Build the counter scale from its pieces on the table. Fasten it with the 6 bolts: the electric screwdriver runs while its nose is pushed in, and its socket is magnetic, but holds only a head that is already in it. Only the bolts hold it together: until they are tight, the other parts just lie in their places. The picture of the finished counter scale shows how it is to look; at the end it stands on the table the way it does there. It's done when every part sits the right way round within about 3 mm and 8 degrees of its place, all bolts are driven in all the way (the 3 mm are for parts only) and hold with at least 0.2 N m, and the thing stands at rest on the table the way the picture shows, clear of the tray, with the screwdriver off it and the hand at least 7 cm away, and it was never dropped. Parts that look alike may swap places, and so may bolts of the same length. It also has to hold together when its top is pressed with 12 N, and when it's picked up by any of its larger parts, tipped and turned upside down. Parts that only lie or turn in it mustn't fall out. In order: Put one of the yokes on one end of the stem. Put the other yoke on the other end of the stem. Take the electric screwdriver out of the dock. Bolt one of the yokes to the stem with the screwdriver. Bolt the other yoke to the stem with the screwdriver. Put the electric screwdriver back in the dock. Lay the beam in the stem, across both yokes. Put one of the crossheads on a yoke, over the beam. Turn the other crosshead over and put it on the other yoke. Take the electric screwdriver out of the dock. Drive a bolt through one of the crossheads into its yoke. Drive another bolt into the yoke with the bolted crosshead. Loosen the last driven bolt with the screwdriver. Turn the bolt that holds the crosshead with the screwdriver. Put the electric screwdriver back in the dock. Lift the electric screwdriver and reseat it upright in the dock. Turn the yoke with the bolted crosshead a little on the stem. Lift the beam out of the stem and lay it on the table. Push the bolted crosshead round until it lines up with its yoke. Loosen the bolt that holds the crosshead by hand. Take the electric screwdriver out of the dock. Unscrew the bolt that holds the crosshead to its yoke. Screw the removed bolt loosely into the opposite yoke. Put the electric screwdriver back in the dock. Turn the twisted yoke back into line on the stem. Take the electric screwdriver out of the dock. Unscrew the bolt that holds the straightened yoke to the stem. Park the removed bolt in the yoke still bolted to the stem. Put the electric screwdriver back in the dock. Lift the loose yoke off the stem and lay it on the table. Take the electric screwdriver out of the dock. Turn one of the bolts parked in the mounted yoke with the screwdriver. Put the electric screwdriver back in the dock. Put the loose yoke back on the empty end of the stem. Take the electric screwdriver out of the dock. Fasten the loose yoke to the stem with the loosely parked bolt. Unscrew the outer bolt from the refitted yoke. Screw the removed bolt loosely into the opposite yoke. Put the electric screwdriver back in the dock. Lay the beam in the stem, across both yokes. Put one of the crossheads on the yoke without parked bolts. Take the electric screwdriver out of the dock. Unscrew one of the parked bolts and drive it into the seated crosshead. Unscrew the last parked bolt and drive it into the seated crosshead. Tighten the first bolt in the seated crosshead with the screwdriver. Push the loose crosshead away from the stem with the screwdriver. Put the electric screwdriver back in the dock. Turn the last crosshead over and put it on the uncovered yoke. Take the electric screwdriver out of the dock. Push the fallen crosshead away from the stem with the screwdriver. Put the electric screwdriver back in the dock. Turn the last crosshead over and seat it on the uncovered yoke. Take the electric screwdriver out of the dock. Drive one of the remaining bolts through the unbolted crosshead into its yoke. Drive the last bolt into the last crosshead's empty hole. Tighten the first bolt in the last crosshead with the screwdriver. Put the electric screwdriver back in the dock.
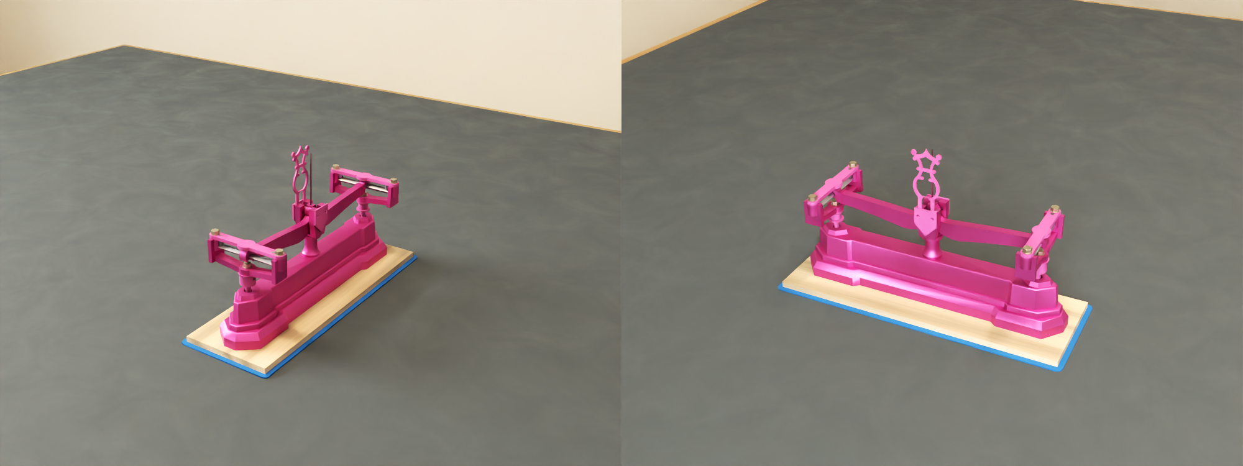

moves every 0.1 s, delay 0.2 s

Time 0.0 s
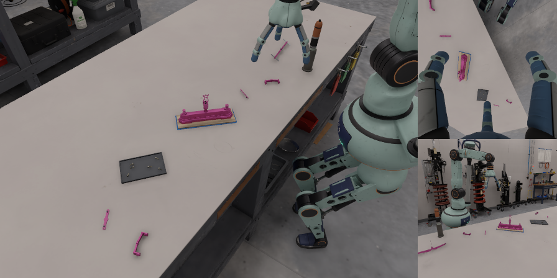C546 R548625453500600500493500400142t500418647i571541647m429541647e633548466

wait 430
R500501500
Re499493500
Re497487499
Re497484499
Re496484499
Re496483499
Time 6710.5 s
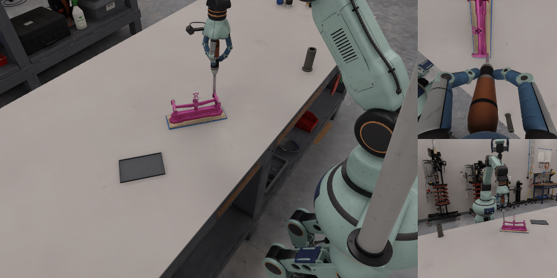C546 R502657491497600495524506597023t500478644i515510643m485509642e557565431

hold
hold
hold
hold
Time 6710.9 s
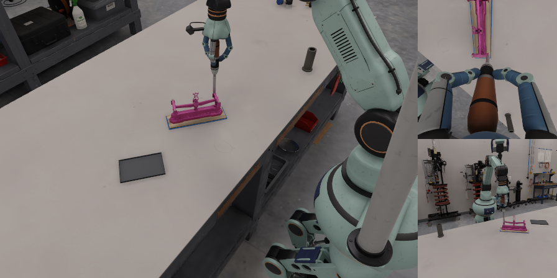C546 R502657491497600495524506597023t500477644i515510643m485509642e557565431

hold
hold
hold
hold
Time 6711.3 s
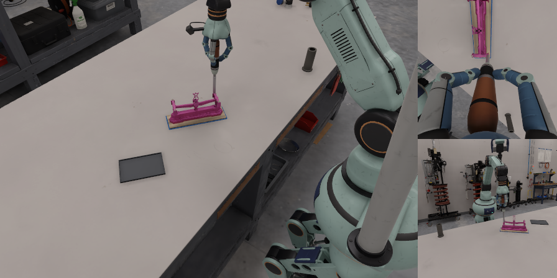C546 R502657491497600495524506597023t500477644i515510643m485509642e557565431

Ri471487477
hold
hold
hold
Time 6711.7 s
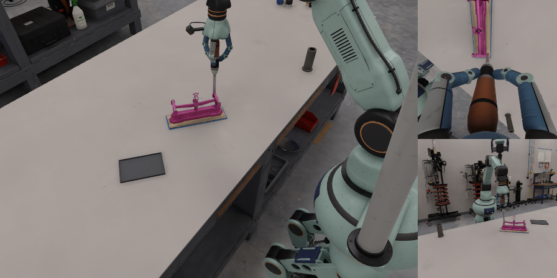C546 R502657491497600495524506597023t500477644i515510643m485509642e557565431

hold
hold
Rm529488479
hold
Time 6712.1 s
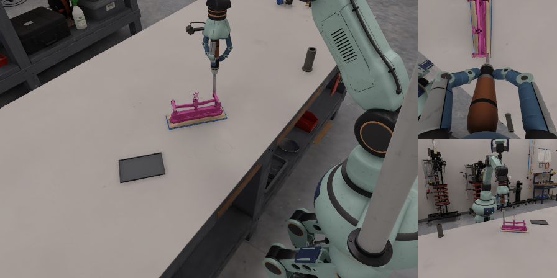C546 R502657491497600495524506597023t500477644i515510643m485509642e557565431

hold
hold
hold
hold
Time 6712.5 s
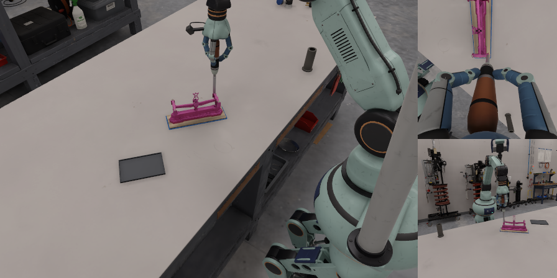C546 R502657491497600495524506597023t500477644i515510643m485509642e557565431

Ri470487477
hold
hold
Rt500519490
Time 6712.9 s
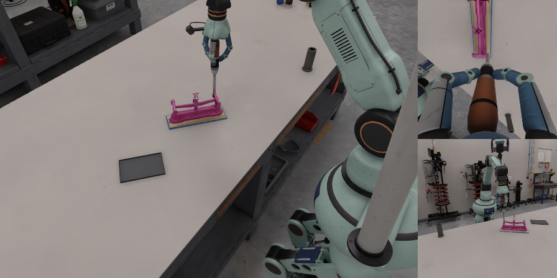C546 R502657491497600495524506597023t500477644i515510643m485509642e557565431

hold
hold
hold
hold
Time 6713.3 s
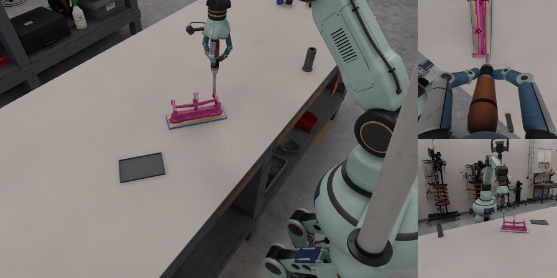C546 R502657491497600495524506597023t500477644i515510643m485509642e557565431

hold
Rt500519491
hold
Rm529489479
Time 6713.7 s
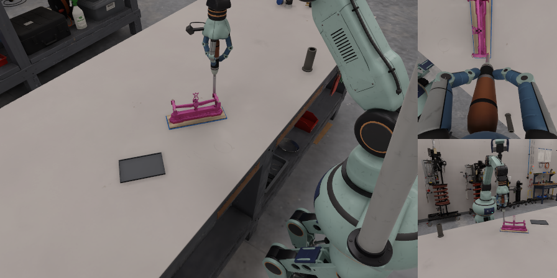C546 R502657491497600495524506597023t500477644i515510643m485509642e557565431

hold
hold
hold
hold
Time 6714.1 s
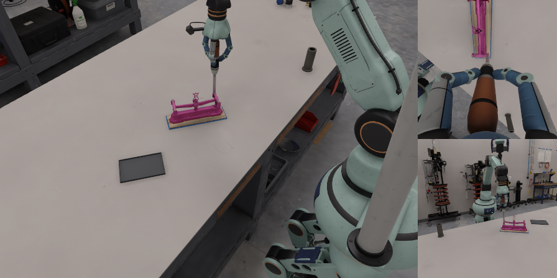C546 R502657491497600495524506597023t500477644i515510643m485509642e557565431

hold
hold
hold
hold
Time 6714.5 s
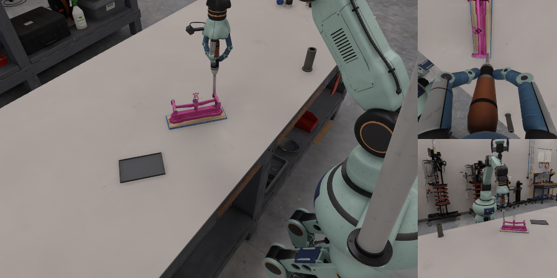C546 R502657491497600494524506597023t500477644i515510643m485509642e557565431

hold
hold
hold
hold
